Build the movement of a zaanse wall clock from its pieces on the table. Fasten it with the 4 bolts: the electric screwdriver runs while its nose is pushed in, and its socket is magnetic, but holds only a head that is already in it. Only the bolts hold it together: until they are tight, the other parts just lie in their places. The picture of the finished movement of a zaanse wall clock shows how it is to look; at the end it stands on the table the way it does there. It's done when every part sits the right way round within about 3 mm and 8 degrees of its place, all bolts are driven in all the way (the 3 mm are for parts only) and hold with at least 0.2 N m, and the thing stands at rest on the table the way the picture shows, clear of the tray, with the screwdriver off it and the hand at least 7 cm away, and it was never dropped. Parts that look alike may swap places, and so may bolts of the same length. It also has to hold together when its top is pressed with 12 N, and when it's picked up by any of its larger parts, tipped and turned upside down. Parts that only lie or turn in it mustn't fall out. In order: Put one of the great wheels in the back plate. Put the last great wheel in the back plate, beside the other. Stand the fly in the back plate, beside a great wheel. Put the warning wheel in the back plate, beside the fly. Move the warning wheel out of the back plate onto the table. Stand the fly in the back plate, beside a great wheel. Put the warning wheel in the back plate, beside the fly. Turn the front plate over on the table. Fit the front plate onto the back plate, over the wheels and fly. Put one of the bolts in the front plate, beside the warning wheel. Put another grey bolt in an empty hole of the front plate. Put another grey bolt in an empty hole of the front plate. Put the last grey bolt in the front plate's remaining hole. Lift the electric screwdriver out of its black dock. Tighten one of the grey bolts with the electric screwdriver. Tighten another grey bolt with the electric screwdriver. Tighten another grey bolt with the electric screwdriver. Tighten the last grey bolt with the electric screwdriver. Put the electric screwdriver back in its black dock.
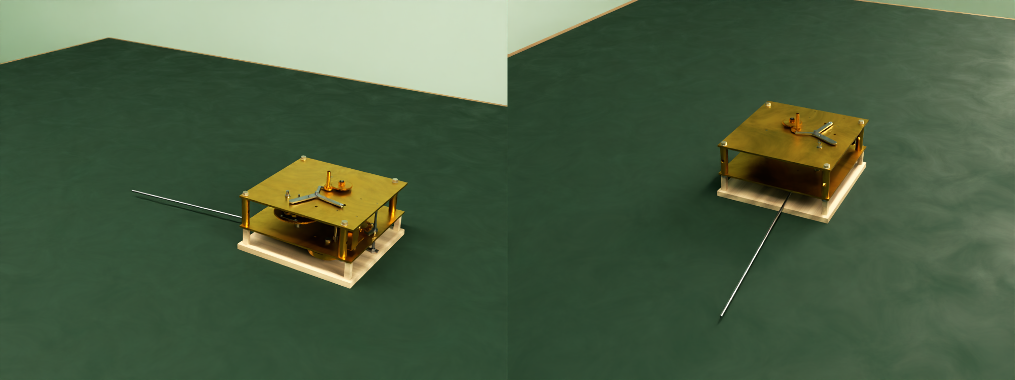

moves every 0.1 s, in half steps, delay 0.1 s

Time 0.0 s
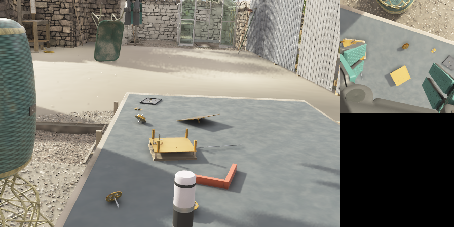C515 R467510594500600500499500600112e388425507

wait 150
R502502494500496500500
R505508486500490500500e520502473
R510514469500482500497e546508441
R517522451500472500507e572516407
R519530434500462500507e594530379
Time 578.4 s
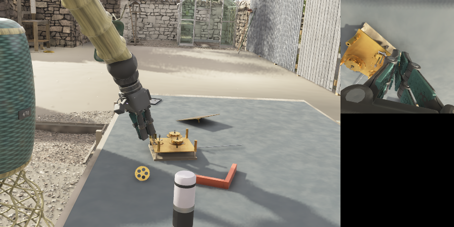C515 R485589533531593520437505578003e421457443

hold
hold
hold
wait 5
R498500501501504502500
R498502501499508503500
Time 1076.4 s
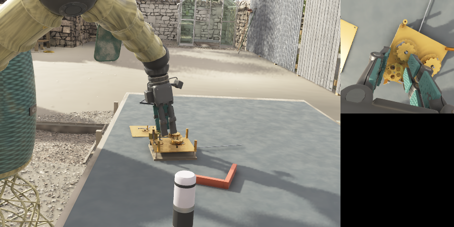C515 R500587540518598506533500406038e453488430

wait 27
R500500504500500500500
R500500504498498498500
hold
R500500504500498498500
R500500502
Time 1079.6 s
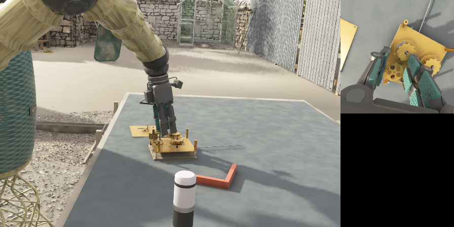C515 R500587540519598505534498406038e454487431

hold
hold
hold
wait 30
R500502502500502500500
R500502502498502500500
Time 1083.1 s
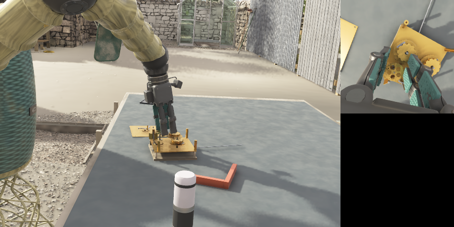C515 R500587540519598505535498406038e454487431

hold
hold
hold
hold
hold
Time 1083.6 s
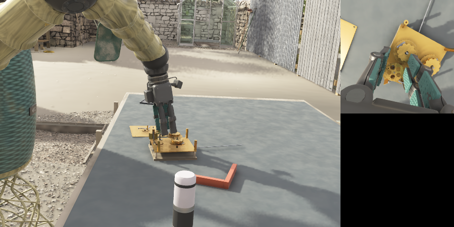C515 R500587540519598503534497406038e454486432

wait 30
R500502500
hold
hold
hold
R500504500500498500500
hold
hold
hold
hold
hold
hold
hold
hold
hold
hold
hold
hold
hold
hold
hold
hold
hold
hold
hold
hold
hold
hold
hold
hold
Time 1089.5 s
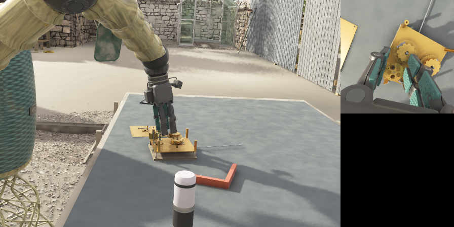C515 R500587540519598504535497406038e454487432

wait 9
R500504500502500498500
R502504500502506498500
R502504498500520498500
R502506496498530496500
R502506496498536496500e502484522
R502506494498538498500
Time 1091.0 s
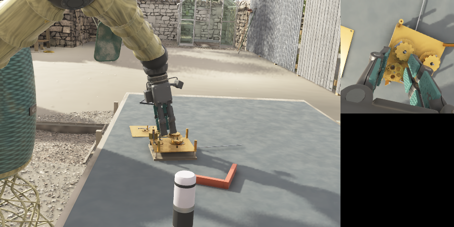C515 R500587540521598501523496403038e453484434

R502506494500536498500
R502504496504526496500
R500504500504500496500e499506488
R500504504504476496500
R500504504504466498500
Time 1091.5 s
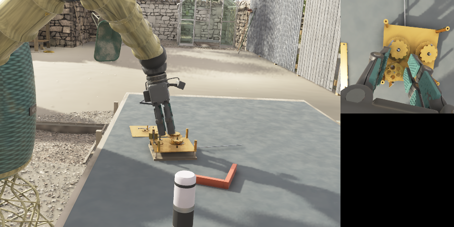C515 R500587539523597497500497400038e453482436

R498504504504464498500
R498504506500462498500e500520478
R498504504498472498500
R500504500498500498500
R502504498498526496500
